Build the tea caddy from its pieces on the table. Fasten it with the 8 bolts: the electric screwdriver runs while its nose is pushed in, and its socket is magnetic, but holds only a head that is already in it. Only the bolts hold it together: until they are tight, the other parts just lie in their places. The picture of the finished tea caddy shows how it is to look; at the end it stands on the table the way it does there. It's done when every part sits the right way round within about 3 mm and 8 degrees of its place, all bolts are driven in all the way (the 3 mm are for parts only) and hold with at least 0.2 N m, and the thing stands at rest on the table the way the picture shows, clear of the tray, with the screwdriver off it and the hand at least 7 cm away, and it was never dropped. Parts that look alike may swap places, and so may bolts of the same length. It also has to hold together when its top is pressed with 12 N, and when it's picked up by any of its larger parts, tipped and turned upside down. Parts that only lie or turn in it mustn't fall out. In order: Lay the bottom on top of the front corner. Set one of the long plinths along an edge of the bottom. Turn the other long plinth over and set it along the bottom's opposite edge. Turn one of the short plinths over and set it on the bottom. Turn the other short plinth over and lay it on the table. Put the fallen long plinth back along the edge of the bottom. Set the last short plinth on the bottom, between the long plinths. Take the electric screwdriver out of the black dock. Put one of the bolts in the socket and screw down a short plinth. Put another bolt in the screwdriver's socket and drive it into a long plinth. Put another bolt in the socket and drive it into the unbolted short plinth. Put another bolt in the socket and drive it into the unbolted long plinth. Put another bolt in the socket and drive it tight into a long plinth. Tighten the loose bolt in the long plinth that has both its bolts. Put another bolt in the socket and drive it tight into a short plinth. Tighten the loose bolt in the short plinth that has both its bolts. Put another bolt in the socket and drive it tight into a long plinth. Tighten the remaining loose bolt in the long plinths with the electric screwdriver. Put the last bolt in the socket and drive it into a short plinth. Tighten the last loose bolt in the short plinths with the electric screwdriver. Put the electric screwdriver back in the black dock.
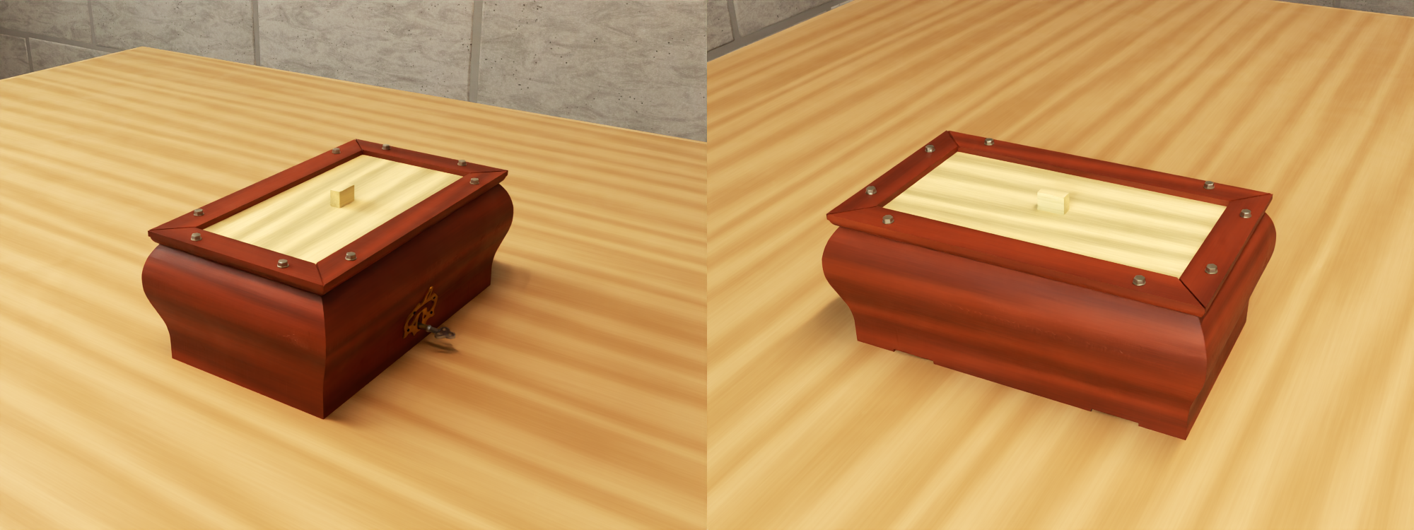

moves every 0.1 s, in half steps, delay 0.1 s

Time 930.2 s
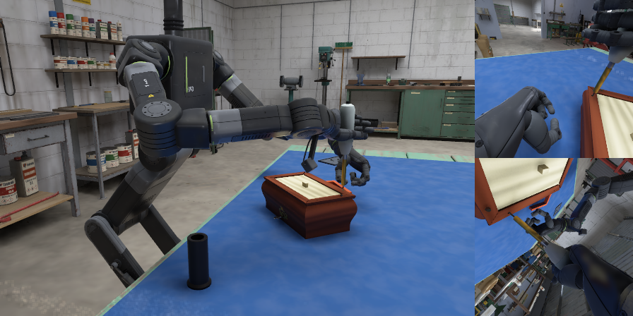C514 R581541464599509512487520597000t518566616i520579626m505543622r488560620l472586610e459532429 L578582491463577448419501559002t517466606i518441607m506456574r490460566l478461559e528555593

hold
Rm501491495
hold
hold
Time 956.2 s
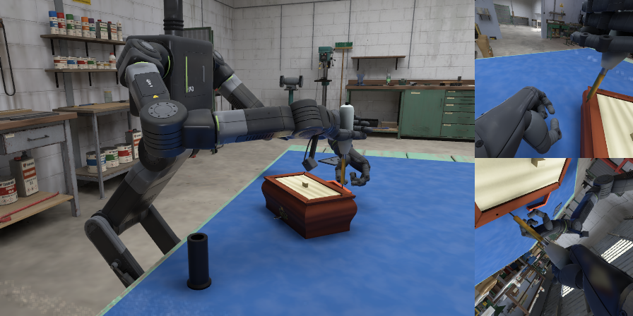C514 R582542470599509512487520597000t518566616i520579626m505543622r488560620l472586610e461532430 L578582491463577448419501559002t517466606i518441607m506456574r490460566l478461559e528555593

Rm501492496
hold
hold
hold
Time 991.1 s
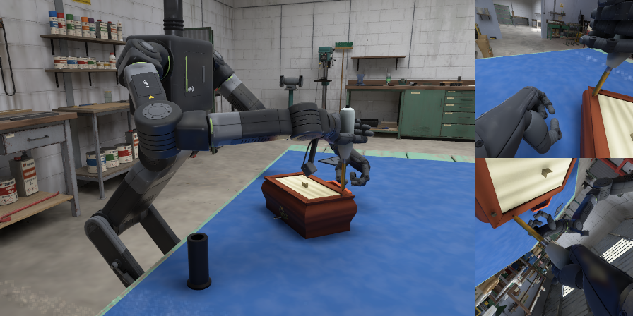C514 R581544463599510511487520597000t518565616i520580626m504543622r488559620l472590609e459533430 L578582491463577448419501559002t517466606i518441607m506456574r490460566l478461559e528555593

R501496504
R500496506
R498496505
hold
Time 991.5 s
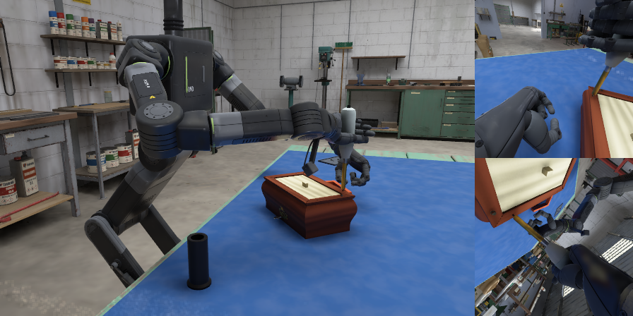C514 R581544464599510511487520597000t518565616i520580626m504543622r488559620l472590609e459532430 L578582491463577448419501559002t517466606i518441607m506456574r490460566l478461559e528555593

R496496501
hold
hold
hold
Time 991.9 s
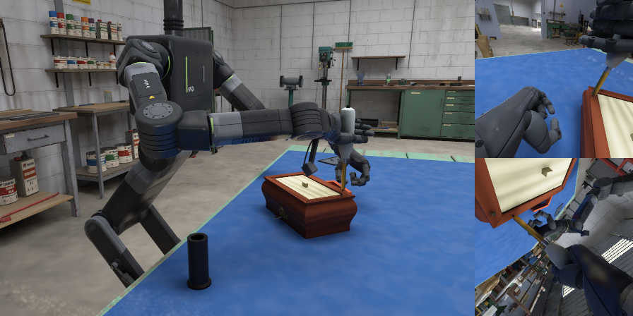C514 R581544464599510511487520597000t518565616i520580626m504543622r488559620l472590609e459533430 L578582491463577448419501559002t517466606i518441607m506456574r490460566l478461559e528555593

hold
hold
hold
hold
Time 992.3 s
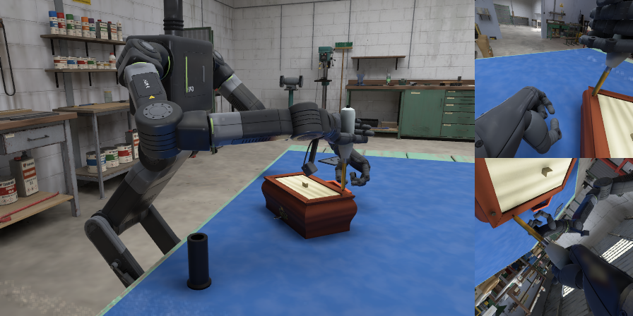C514 R581544464599510511487520597000t518565616i520580626m504543622r488559620l472590609e459533430 L578582491463577448419501559002t517466606i518441607m506456574r490460566l478461559e528555593

hold
hold
hold
hold
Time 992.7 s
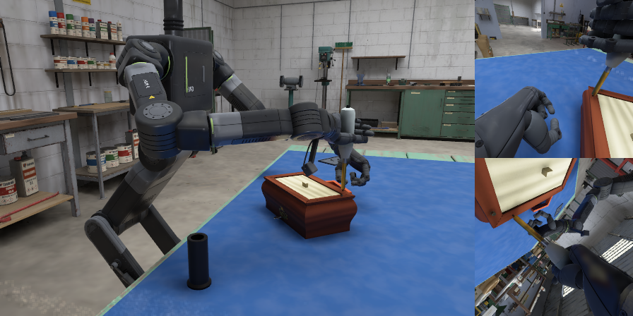C514 R581544464599510511487520597000t518565616i520580626m504543622r488559620l472590609e459533430 L578582491463577448419501559002t517466606i518441607m506456574r490460566l478461559e528555593

hold
hold
hold
hold
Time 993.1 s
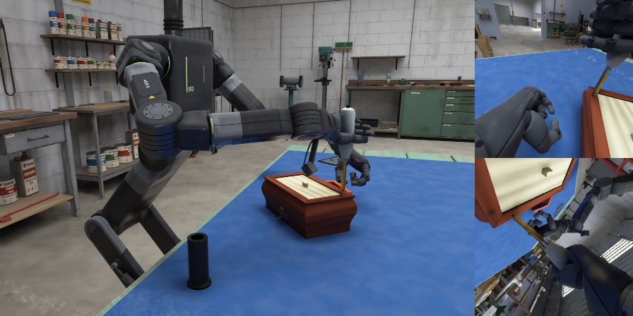C514 R581544464599510511487520597000t518565616i520580626m504543622r488559620l472590609e459533430 L578582491463577448419501559002t517466606i518441607m506456574r490460566l478461559e528555593

hold
hold
hold
hold
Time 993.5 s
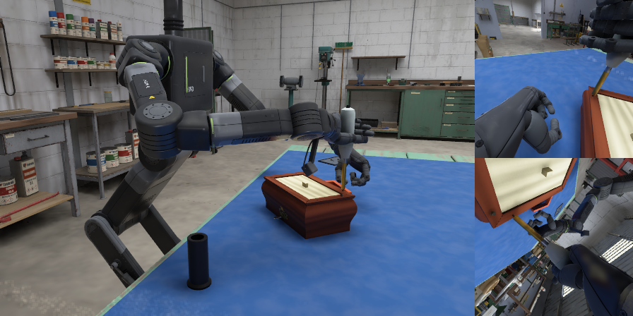C514 R581544464599510511487520597000t518565616i520580626m504543622r488559620l472590609e459533430 L578582491463577448419501559002t517466606i518441607m506456574r490460566l478461559e528555593

hold
hold
hold
hold
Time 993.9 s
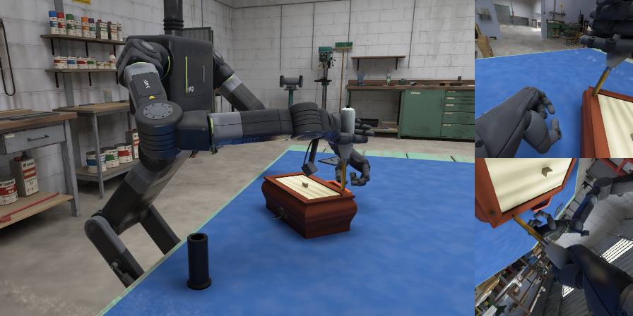C514 R581544464599510511487520597000t518565616i520580626m504543622r488559620l472590609e459533430 L578582491463577448419501559002t517466606i518441607m506456574r490460566l478461559e528555593

hold
hold
hold
hold
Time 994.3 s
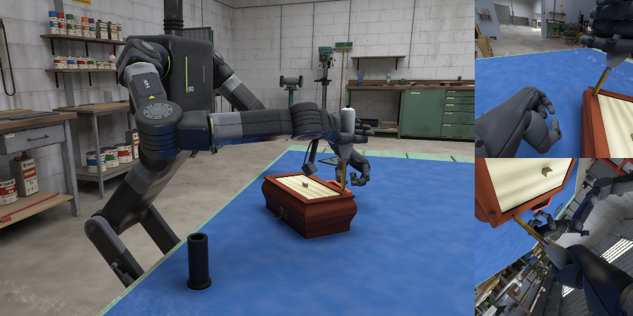C514 R581544464599510511487520597000t518565616i520580626m504543622r488559620l472590609e459533430 L578582491463577448419501559002t517466606i518441607m506456574r490460566l478461559e528555593

hold
hold
hold
hold
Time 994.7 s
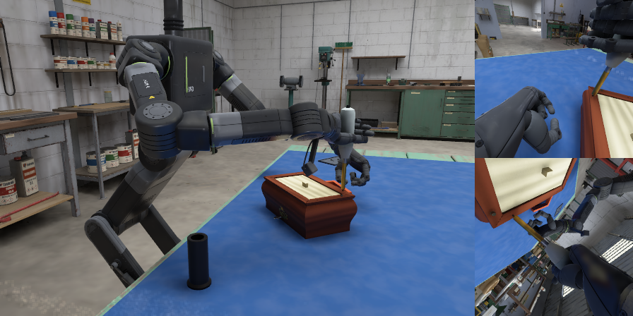C514 R581544464599510511487520597000t518565616i520580626m504543622r488559620l472590609e459533430 L578582491463577448419501559002t517466606i518441607m506456574r490460566l478461559e528555593

hold
hold
hold
hold
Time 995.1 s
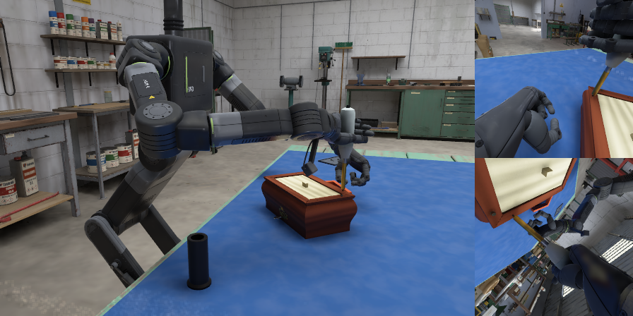C514 R581544464599510511487520597000t518565616i520580626m504543622r488559620l472590609e459533430 L578582491463577448419501559002t517466606i518441607m506456574r490460566l478461559e528555593

hold
hold
hold
Rl499500500
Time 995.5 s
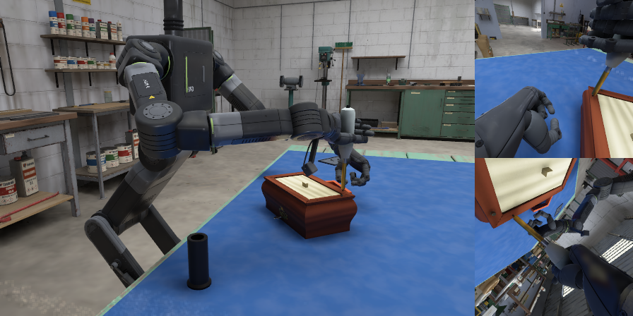C514 R581544464599510511487520597000t518565616i520580626m504543622r488559620l472590609e459533430 L578582491463577448419501559002t517466606i518441607m506456574r490460566l478461559e528555593

Rt502521485
hold
Rl500501499
Rt501519487
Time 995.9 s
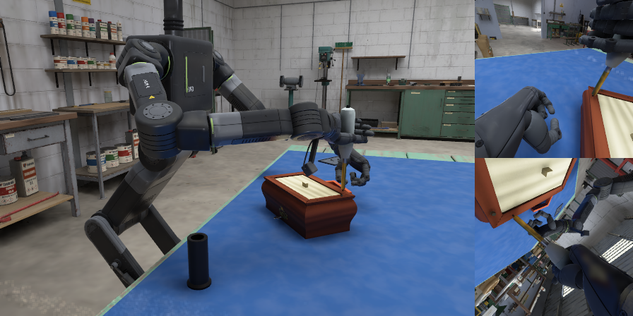C514 R581544464599510511487520597000t518567615i520580626m504543622r488559620l471589609e459533430 L578582491463577448419501559002t517466606i518441607m506456574r490460566l478461559e528555593

Rl501502499
hold
hold
hold
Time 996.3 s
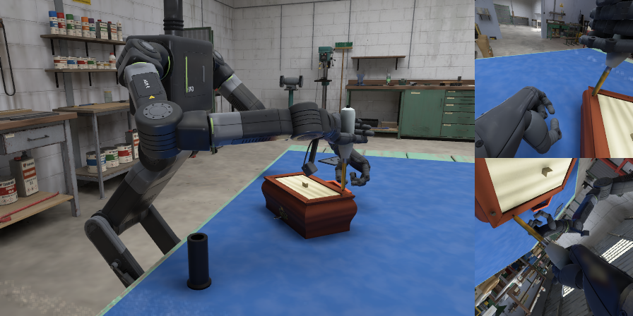C514 R581544464599510511487520597000t518567615i520580626m504543622r488559620l472587610e459533430 L578582491463577448419501559002t517466606i518441607m506456574r490460566l478461559e528555593

hold
hold
Rl499504499
hold
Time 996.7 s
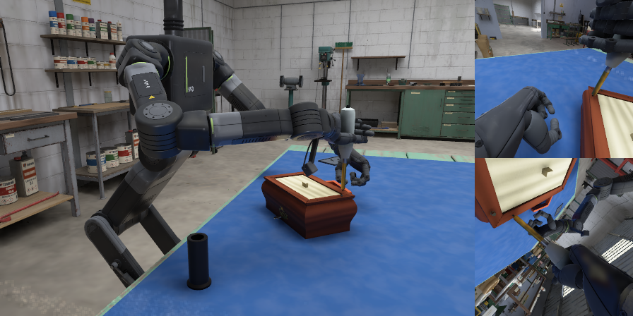C514 R581544464599510511487521597000t518567615i520580626m504543622r488559620l472588610e459533430 L578582491463577448419501559002t517466606i518441607m506456574r490460566l478461559e528555593

hold
Rl500501500
hold
Rl501499500
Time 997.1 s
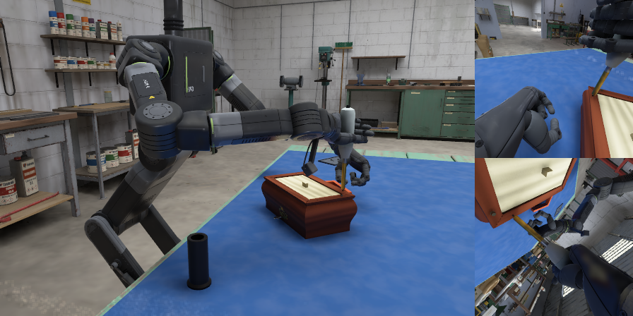C514 R581544464599510511487520597000t518567615i520580626m504543622r488559620l471591609e459533430 L578582491463577448419501559002t517466606i518441607m506456574r490460566l478461559e528555593

hold
Rt502521486i501493500m502490494l501497501
R499496503498500501500l501497501
Rt502521485
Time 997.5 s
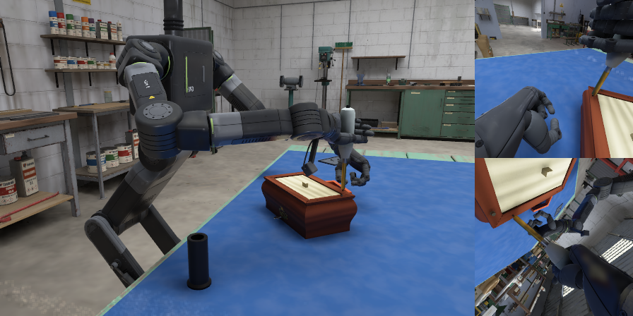C514 R581544464599510511487520597000t518566616i521580626m504542621r488559620l472589609e459533430 L578582491463577448419501559002t517466606i518441607m506456574r490460566l478461559e528555593

Rl500501500
Rm501491495l500501500
hold
hold
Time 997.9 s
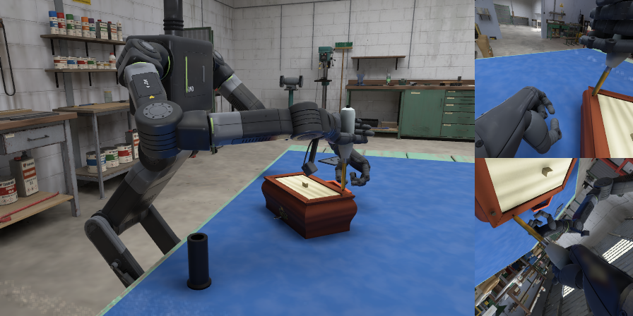C514 R581543464599510511487521597000t518567615i521580626m505542621r488559620l472589609e459532429 L578582491463577448419501559002t517466606i518441607m506456574r490460566l478461559e528555593

Rm501492496l500501500
hold
Rt502520486i500493500
hold
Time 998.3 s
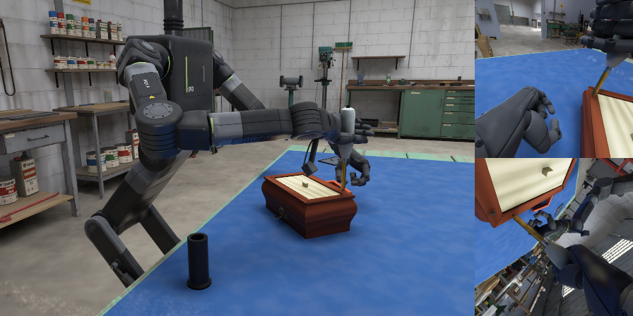C514 R581543464599510511487521597000t518567615i521580626m504542621r488559620l472589609e459532429 L578582491463577448419501559002t517466606i518441607m506456574r490460566l478461559e528555593

hold
hold
Rl501501500
hold
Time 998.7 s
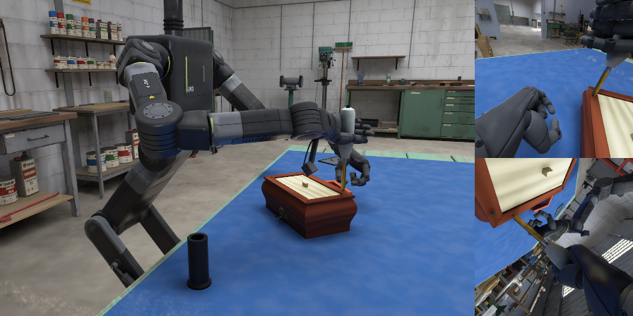C514 R581543464599510511487521597000t518567615i521580626m504542621r488559620l472589609e459532429 L578582491463577448419501559002t517466606i518441607m506456574r490460566l478461559e528555593

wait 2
Rl500499500
R499498503
R499500503
R498502501l501498500
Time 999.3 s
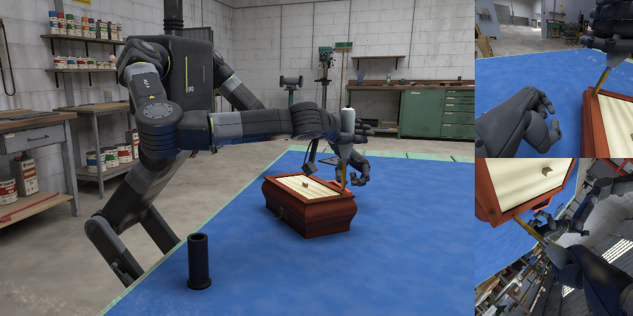C514 R581543464599510511487521597000t518567615i521580626m504542621r488559620l472588609e459533430 L578582491463577448419501559002t517466606i518441607m506456574r490460566l478461559e528555593

R498504501
hold
R501506502l500499500
Rl500499500
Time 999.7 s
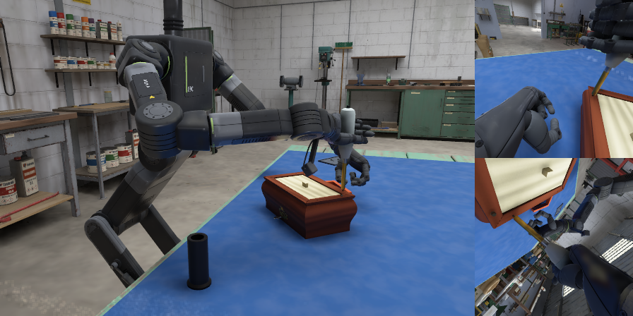C514 R581544463599510511487520597000t518567615i521580626m504542621r488559620l473586609e459533430 L578582491463577448419501559002t517466606i518441607m506456574r490460566l478461559e528555593

Rl500499500
Rl500499500
R498504501l500499500
Rl500499500
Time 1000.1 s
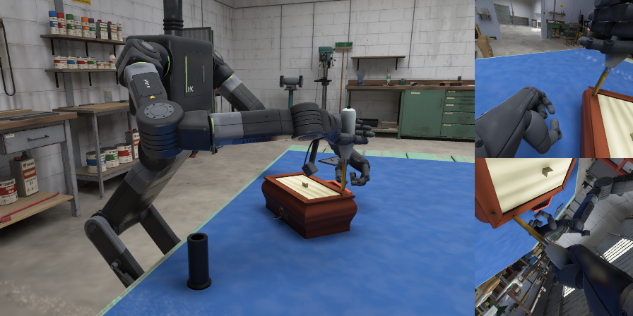C514 R581544464599511511487520597000t518567615i521580626m504542621r488559620l472584609e459533430 L578582491463577448419501559002t517466606i518441607m506456574r490460566l478461559e528555592

R498506501l500499500
hold
Rl500499500
hold
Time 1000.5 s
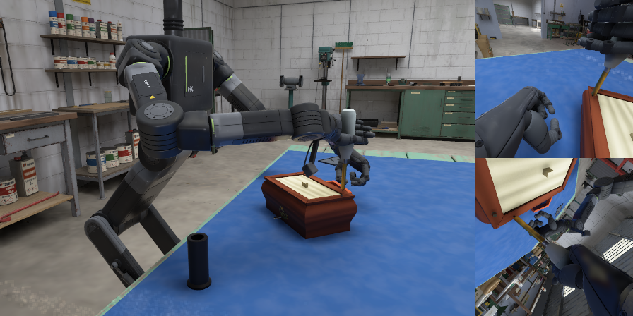C514 R581544463599511511487520597000t518567615i521580626m504542621r488559620l472583609e459533430 L578582491463577448419501559002t517466606i518441607m506456574r490460566l478461559e528555592

hold
R499506503l501499500
hold
hold
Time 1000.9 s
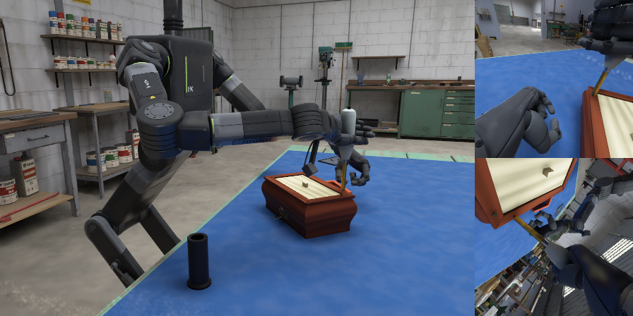C514 R581544464599511511487520597000t518567615i521580626m504542621r488559620l472582609e460533430 L578582491463577448419501559002t517466606i518441607m506456574r490460566l478461559e528555592

R498508501l500499500
Rt502521485
hold
Rl500499500
